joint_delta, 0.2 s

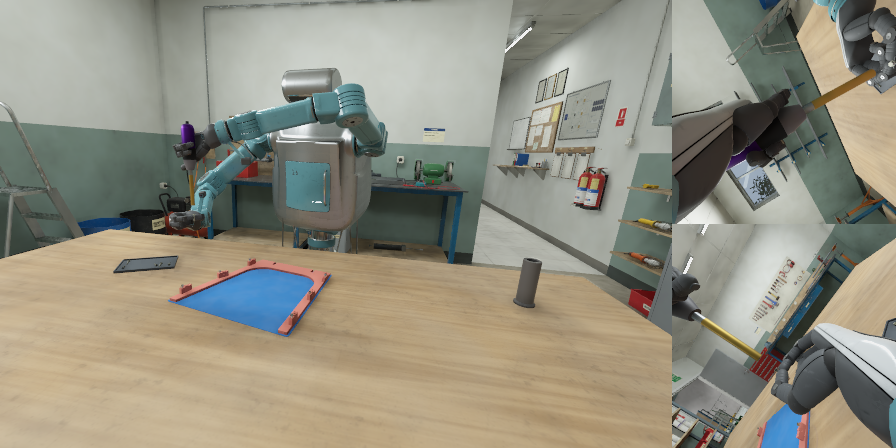R joints 41 42 -60 88 56 24 89, 583 -112 145, 25 95 18, 97 -26 -1, 0, tips 18 40 106, 19 52 108, 7 45 63. L joints 117 9 -109 86 34 -17 1, 632 -132 319, 90 -23 -36, 26 96 4, 0, tips 65 -96 79, 21 -29 75, 5 -27 62. Torso joints 249. Base. Camera 1187 598 353, -89 -40 -24, -42 91 4

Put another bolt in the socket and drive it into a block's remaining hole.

Rt501505497i501495498m500499501 L485498527521479414523501t499500501i500500492m500495495
